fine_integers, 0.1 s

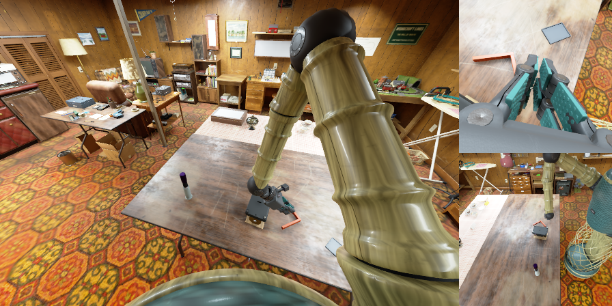R 513 -307 992, -10 -70 -71, -99 14 0, 6. Camera 136 -5 1660, 77 -5 -63, -6 -100 0
51260,-30657,99162,16199,-18611,6726,626

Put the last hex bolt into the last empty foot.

53109,-26104,98924,14818,-18583,6817,0
